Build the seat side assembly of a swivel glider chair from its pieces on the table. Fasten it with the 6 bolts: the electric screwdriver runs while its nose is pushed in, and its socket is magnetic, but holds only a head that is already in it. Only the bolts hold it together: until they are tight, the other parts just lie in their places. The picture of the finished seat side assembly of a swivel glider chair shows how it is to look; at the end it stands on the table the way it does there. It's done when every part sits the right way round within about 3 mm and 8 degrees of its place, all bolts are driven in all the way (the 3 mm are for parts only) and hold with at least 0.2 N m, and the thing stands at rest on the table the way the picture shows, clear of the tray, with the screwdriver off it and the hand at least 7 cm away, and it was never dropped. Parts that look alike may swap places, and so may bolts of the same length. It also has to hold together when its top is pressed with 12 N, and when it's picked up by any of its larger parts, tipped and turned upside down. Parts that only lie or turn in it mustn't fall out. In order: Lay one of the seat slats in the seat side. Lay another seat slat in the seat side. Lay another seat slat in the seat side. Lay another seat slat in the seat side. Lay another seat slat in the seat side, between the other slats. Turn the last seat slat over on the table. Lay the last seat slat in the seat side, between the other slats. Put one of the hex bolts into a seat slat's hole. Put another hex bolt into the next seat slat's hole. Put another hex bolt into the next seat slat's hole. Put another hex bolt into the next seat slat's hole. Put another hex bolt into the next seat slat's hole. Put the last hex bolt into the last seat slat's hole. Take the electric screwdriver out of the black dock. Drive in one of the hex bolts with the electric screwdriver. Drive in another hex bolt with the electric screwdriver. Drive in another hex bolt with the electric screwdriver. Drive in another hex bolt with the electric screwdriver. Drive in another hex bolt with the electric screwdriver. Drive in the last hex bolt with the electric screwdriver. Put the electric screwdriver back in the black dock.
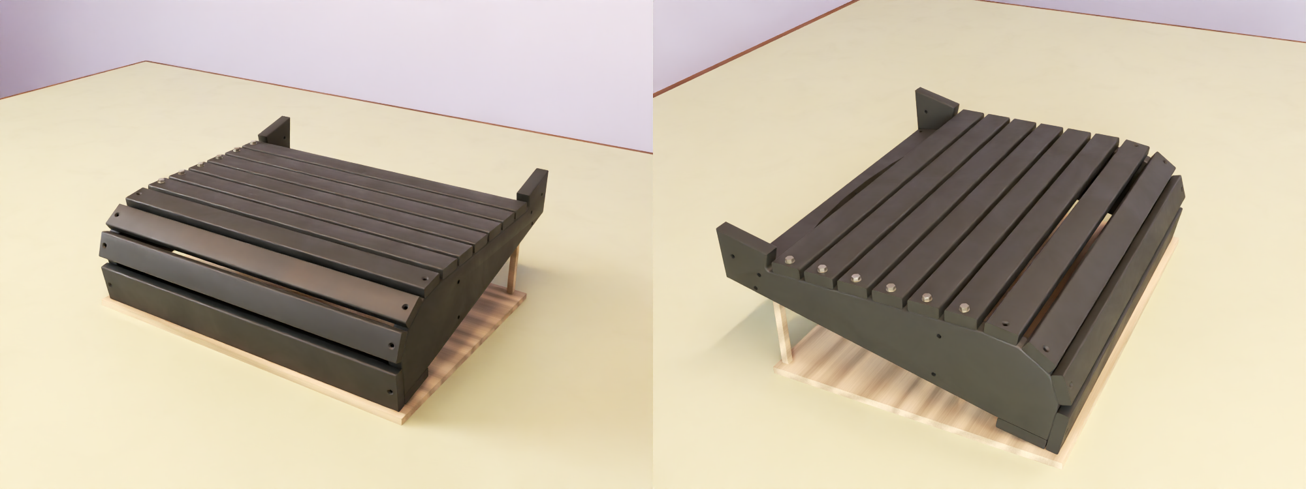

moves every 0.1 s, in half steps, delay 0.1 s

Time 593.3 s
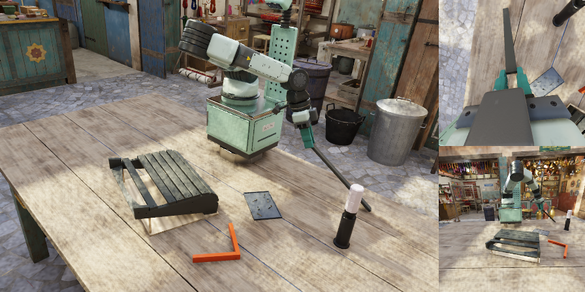C527 R583629504535593486463500407023e486547507

R461562516502500506500
R465562516502500506500e482544493
R469562512502500506500
R470564510502500506500
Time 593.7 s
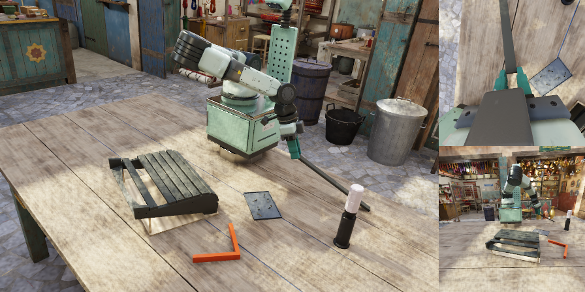C527 R575643508532594487463500407023e481555507

R474564509502500506500
R478562507502500506500
R482558507502500506500
R484554507502500506500
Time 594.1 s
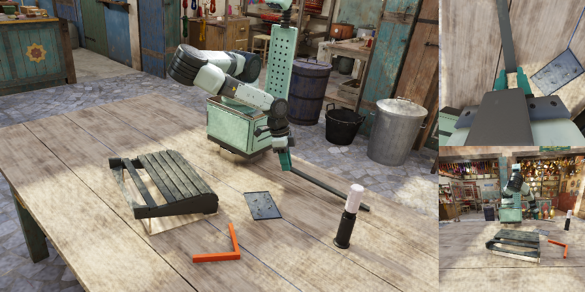C527 R569656510529595489463500407023e479565505

R488550505502500506500
R492546502500500506500
R494542502500500504500
R496538502
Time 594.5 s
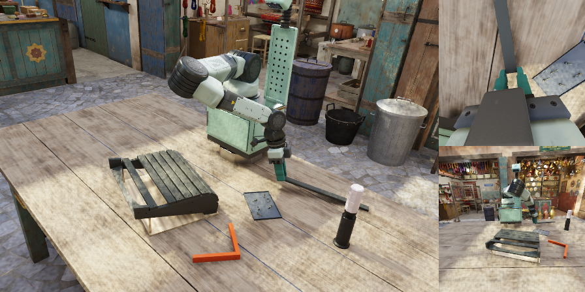C527 R566668511525596490463500407023e480574503

R498530500500500502500
R498522502
R498512500
R498506500
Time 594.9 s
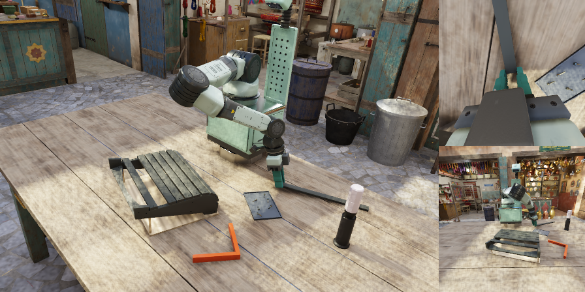C527 R566675511524596490463500407023e481580502

R500504500
R500504502
hold
hold
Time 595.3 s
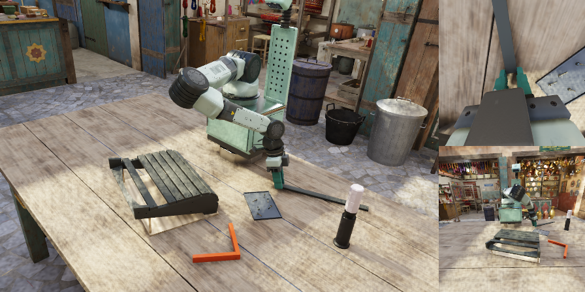C527 R566676511524596490463500407023e481581502

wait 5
R500502500500500500525
hold
hold
hold
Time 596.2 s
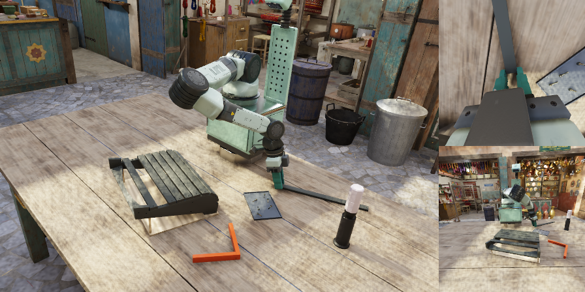C527 R566676511524596490463500407025e481582502

hold
hold
hold
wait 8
R508498496502500504500
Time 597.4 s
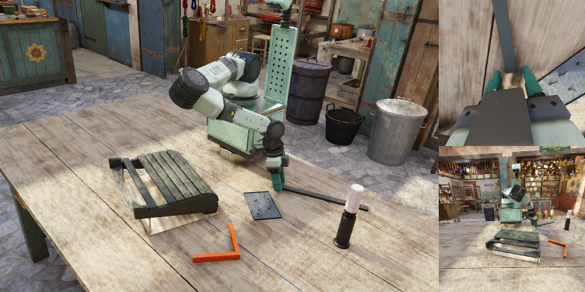C527 R566676511524596490463500407048e481581502

R520496493504500508500
R530494490505500512500
R535492488505500516500
R539492486507500516500
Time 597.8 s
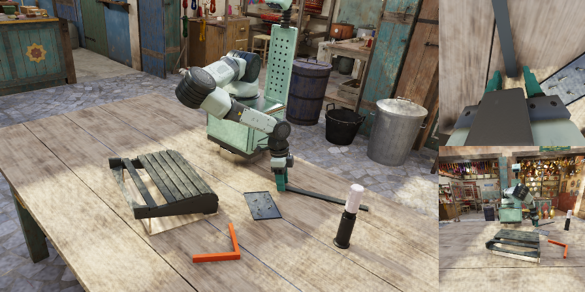C527 R569675510519598492463500407048e488579499

R539494484507500516500e569490476
R537494484505500516500
R537492486505500516500
R529492486505500512500
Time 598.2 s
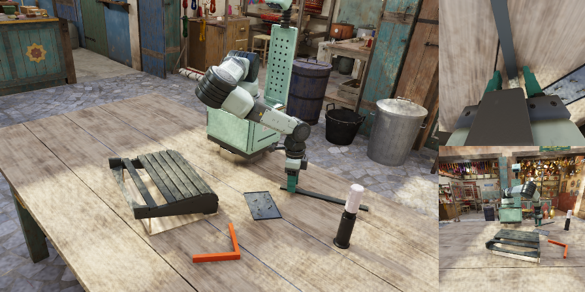C527 R578674507507600497463500407048e503576493

R521496489504500508500
R514498495502500504500
hold
hold
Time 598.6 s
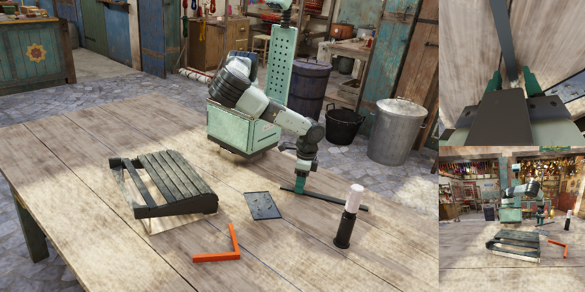C527 R583673505500600500463500407048e512575491

hold
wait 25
R500502498500500500492
R504504498
R506506498
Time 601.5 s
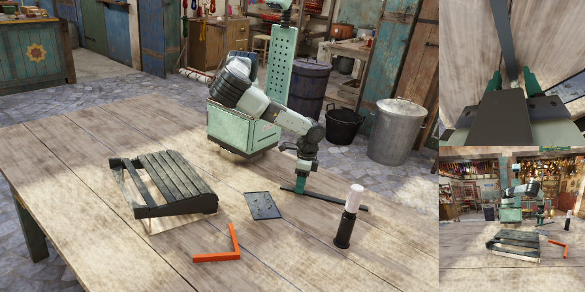C527 R583673504500600500463500407048e512575491

R508508498
R508508498500502500500
R508508498
R506508498
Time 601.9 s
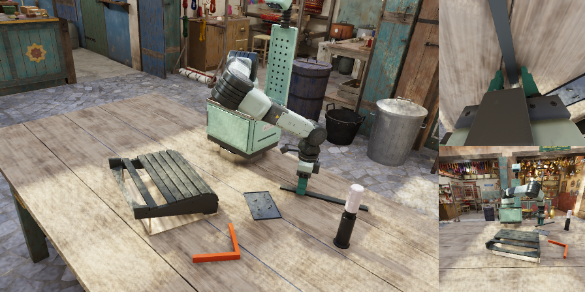C527 R584675504500600500462500407040e514576491

R506508498
R504508498500502500500
R502506498
R500506498
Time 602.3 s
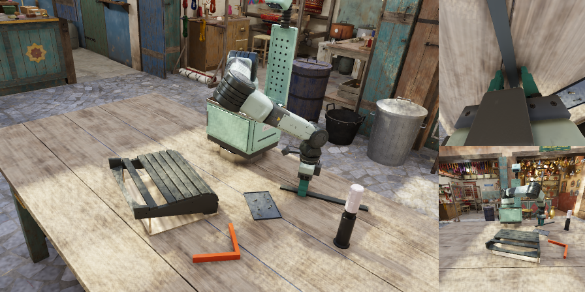C527 R586676503500600500461500408040e515578490

R500506500
R500504500
R500504500
R500500500
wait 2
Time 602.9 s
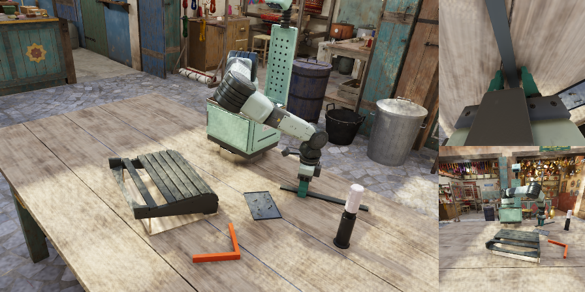C527 R586677503500600500461500408040e516578490

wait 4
R500496500
R498490500500500500470
hold
R500496500
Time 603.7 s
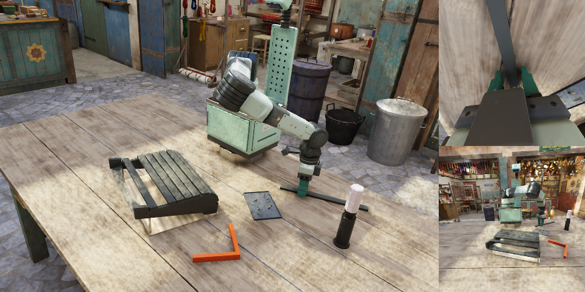C527 R585676503500600500461500408036e515578490

hold
hold
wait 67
R500484500
R498464500
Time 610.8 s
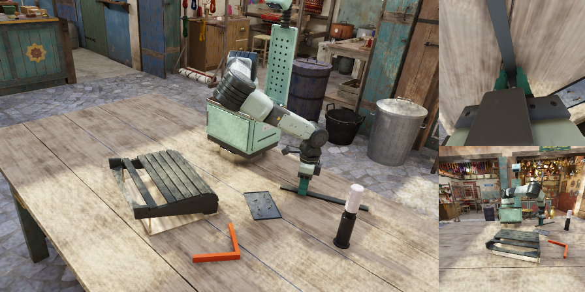C527 R585676503500600500461500408023e515577490

R482446499500502500500
R464436498500504500500e455450514
R442434497500508500500
R426436496500510500500
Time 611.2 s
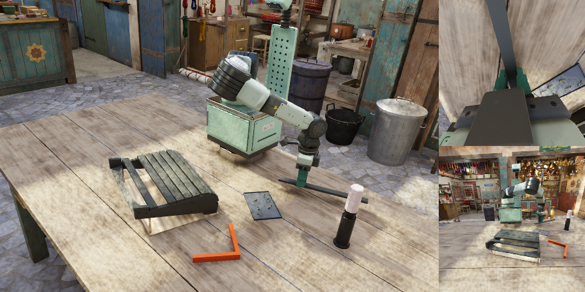C527 R581665503500600499460500408023e510569492

R420440496500510500500e414446541
R418442496502510502500
R418446496502512502500
R418450496500512500500e419456560
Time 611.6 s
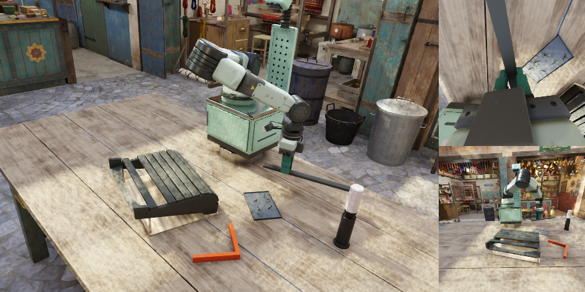C527 R565652502500600500453500412023e492556501

R414458495500512500500
R404464495500512500500
R402476495500514500500e418476580
R400486493500514500500
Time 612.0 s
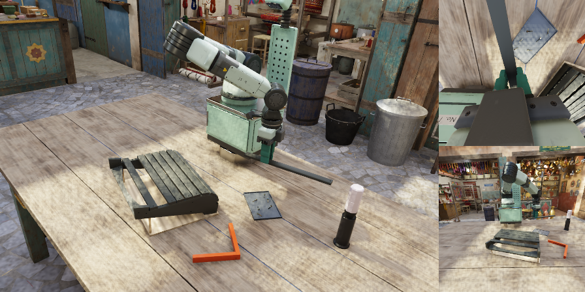C527 R545642502500600500445500416023e474547516

R398494495500512500500
R396498496500514500500e438496583
R398500495500514500500
R400500497500514502500
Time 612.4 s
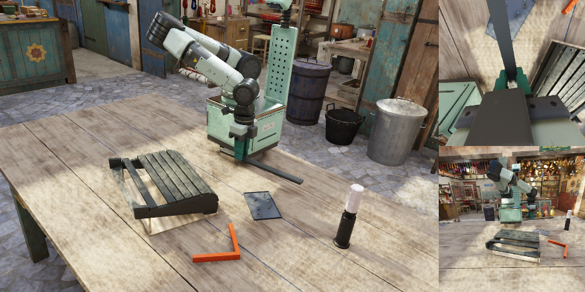C527 R523640501501600500437500422023e458545535

R398496497500514502500e462498580
R398494495500514500500
R400496493498512500500
R398498493500514502500e477506563
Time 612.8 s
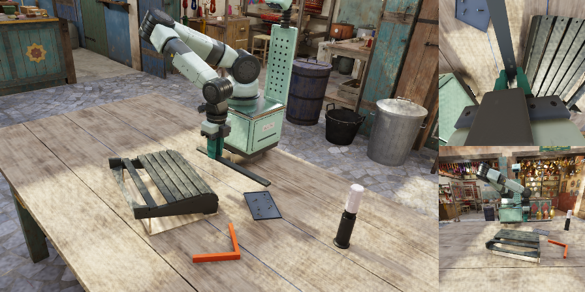C527 R501640500501600500429500429023e449545552

R396500494500514500500
R398504495500514500500
R402504497500514500500
R404504497498514502500e486516539
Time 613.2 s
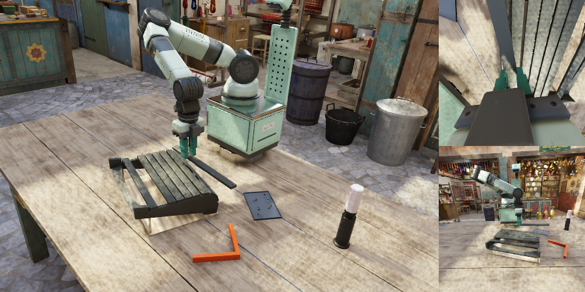C527 R478640499501600500422500437023e445546565

R406504495498512502500
R404504495500512500500
R406506497500514500500
R412508497500512500500e491522515
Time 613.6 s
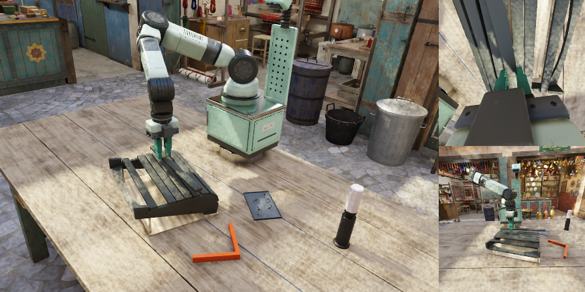C527 R457641498500600500417500445023e442550572

R428516496500510502500
R446526495500508502500
R470528496
R486524499
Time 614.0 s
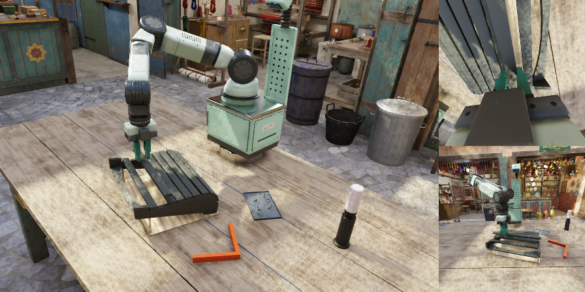C527 R441645498500600500412500452023e440555573

R498514498498500500500
hold
hold
R500500500
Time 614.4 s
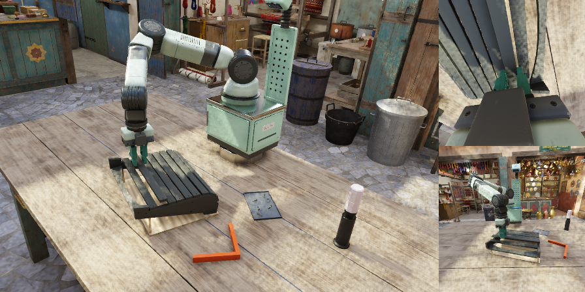C527 R439648497500600500412500452023e440557572

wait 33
R500500500
R500508500
R500518500e496516496
R498518498
R498510500
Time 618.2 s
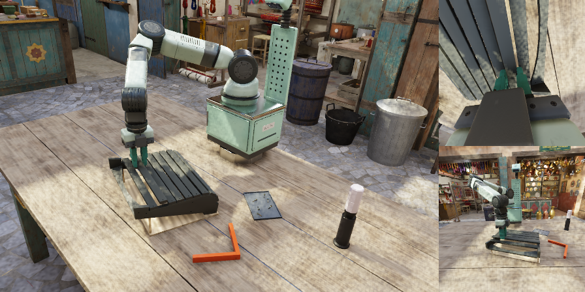C527 R439650497500600500412500452023e439558572

R500506500
R500504500
hold
hold
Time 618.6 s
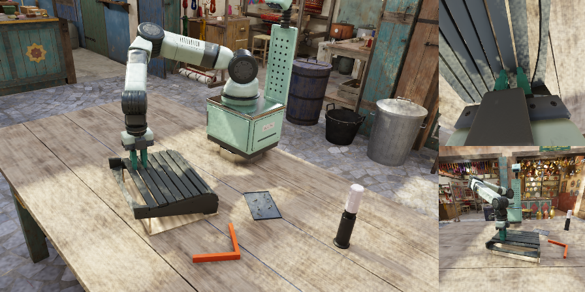C527 R439652497500600500412500452023e439560572

hold
hold
hold
hold
hold
hold
hold
hold
hold
hold
hold
hold
hold
hold
hold
hold
hold
hold
hold
hold
R500500502
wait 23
R500500500502500500515
R500500500502500500504
hold
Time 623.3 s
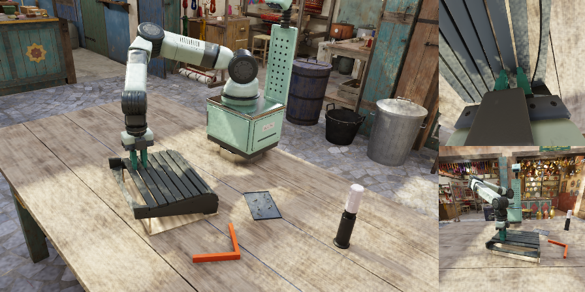C527 R439652498500600501412500452023e439560572

hold
hold
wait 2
R500496500
R500494500
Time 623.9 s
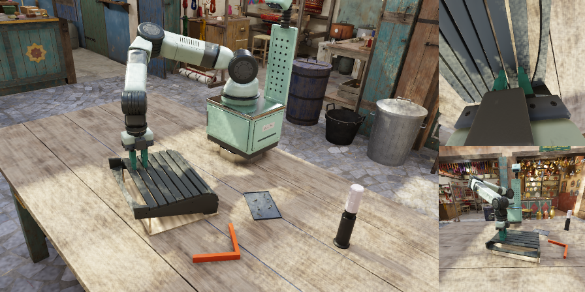C527 R439652498500600500412500452027e439560572

R500492500
R496492506500500500473
R489496519
R484500533e498500534
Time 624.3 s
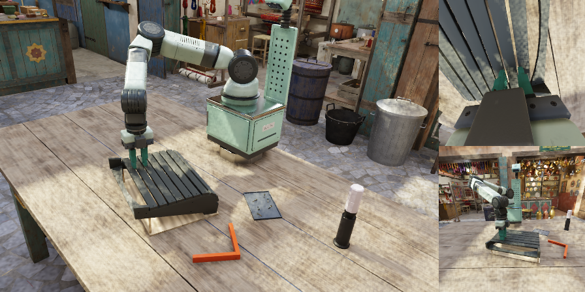C527 R439650498500600501412500452027e439558572

R476502543498500500500
R472502546
R476500539
R484500529
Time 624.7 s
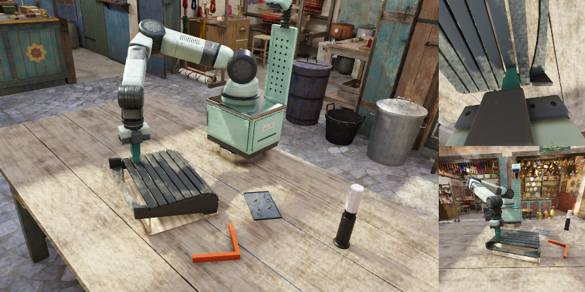C527 R434650507500600500412500452000e439558581

R489506519
R496508508
hold
hold
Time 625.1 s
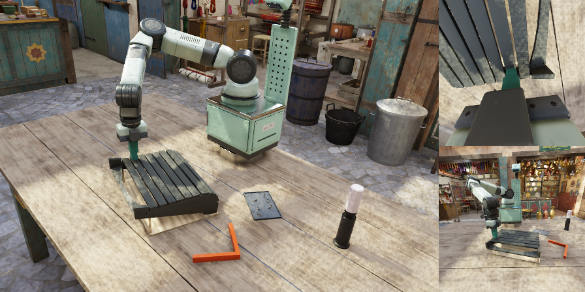C527 R432651511500600499412500452000e439558584

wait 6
R500504500
R500506500
R500508500
R500506500
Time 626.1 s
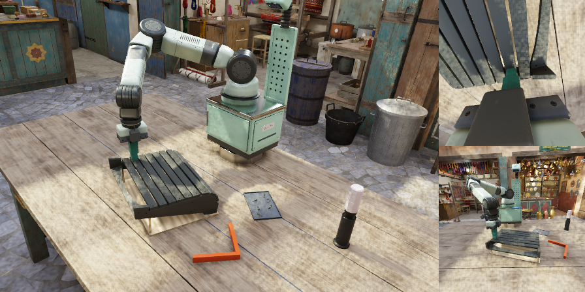C527 R432652511500600500412500452000e439558584

hold
R500504500
hold
R498502502
R498502500
R498504498
R500504496
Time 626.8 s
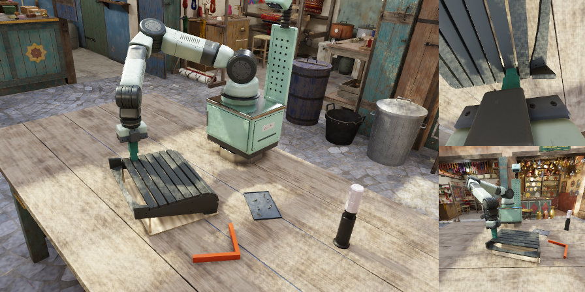C527 R432652511500600500412500452000e439558584

R502502496
R504502498
R504502500
R502502502
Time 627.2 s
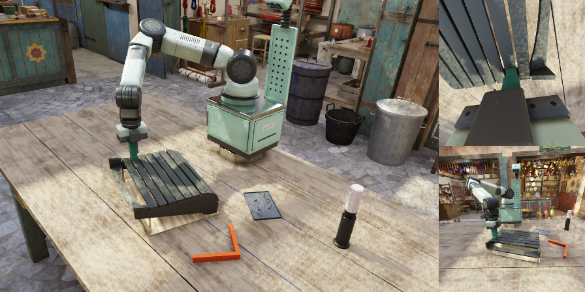C527 R432652511500600500412500452000e439558584

R502502504
R498504504
hold
R498502500
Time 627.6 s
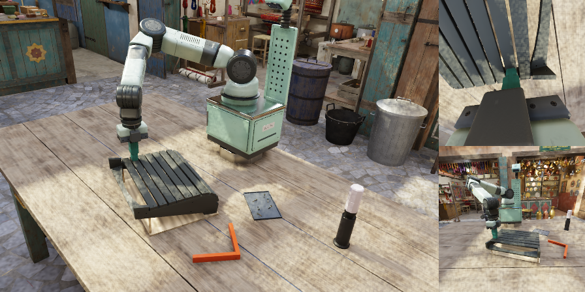C527 R432652511500600499412500452000e439558584

hold
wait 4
Re559362397
hold
hold
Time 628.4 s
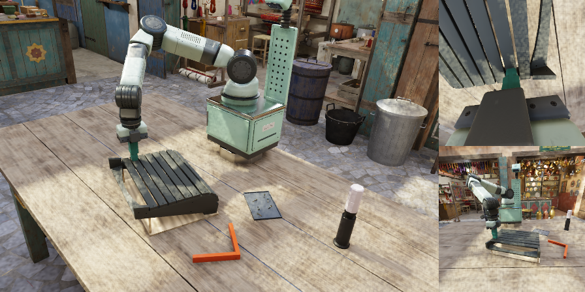C527 R432652511501600501413501451000e442549578

R496502500
hold
hold
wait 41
R502496500
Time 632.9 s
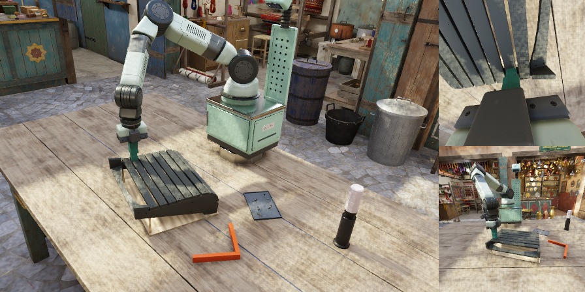C527 R432652511500600500412500452000e447540571

R506480498500498500500
R514466495500496500540
R536464492500490500540
R559472487500482500540
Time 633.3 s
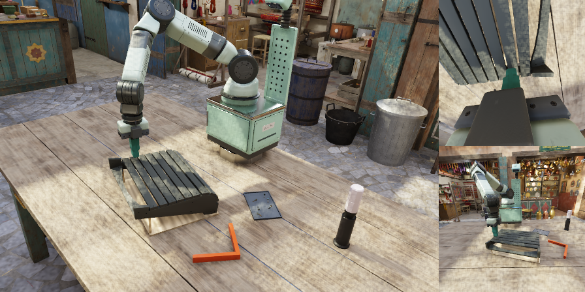C527 R434647511500600500413500450004e448537572

R581478484500476500536
R591482483500474500500e521472483
R597482481500472500500
R595486483500474500500
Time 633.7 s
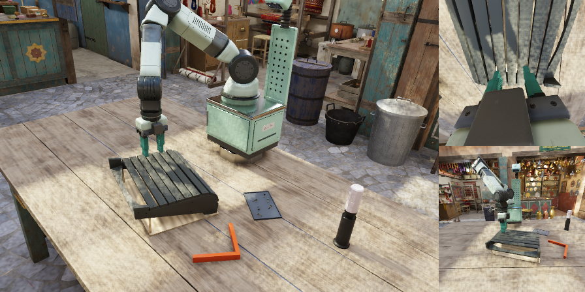C527 R452643507499600500424499436048e453530569

R599488481500472498500
R597490481500472498500
R597492479500472500500e520490459
R597494481500472500500
